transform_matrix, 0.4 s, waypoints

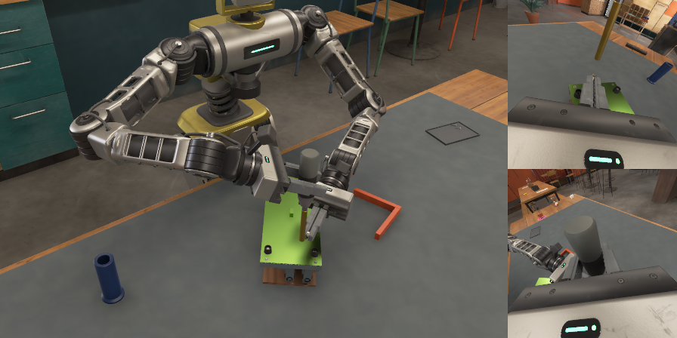R 552 -221 283, 48 81 -34, 86 -51 0, 33. L 523 -194 119, 41 -87 -26, -90 -44 6, 2. Base. Camera 998 -710 785, -64 50 -59, 61 79 1
right matrix: 0.171 0.860 0.481 0.552 0.295 -0.511 0.807 -0.221 0.940 0.004 -0.341 0.283; gripper: 0.033
left matrix: 0.165 -0.895 0.414 0.523 -0.206 -0.442 -0.873 -0.194 0.965 0.059 -0.257 0.119; gripper: 0.002
base: 0.000 0.000 0.000

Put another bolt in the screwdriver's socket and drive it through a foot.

right matrix: 0.171 0.862 0.477 0.551 0.294 -0.507 0.811 -0.221 0.940 0.001 -0.340 0.284; gripper: 0.023
left matrix: 0.121 -0.901 0.417 0.536 -0.208 -0.434 -0.877 -0.225 0.971 0.020 -0.240 0.121; gripper: 0.000
base: 0.000 0.000 -0.001
